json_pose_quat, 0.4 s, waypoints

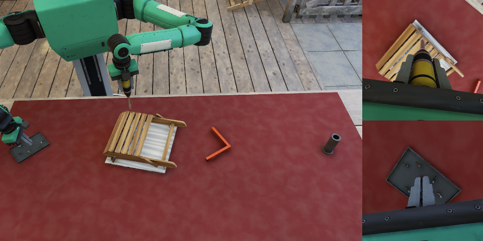R 433 -376 53, 0 23 -97, 92 -38 -9, 2. L 474 83 243, -1 0 -100, 3 100 0, 34. Base. Camera 1401 -94 1136, -58 27 -77, 41 91 1
{"right": {"position": [0.433, -0.376, 0.053], "rotation": [0.098, -0.829, -0.547, -0.065], "gripper": 0.002}, "left": {"position": [0.474, 0.083, 0.243], "rotation": [0.003, -0.015, -1.000, -0.001], "gripper": 0.034}, "base": [0.000, 0.000, 0.000]}

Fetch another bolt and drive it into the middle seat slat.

{"right": {"position": [0.459, -0.280, 0.074], "rotation": [0.256, -0.752, -0.570, -0.209], "gripper": 0.000}, "left": {"position": [0.474, 0.082, 0.249], "gripper": 0.000}}
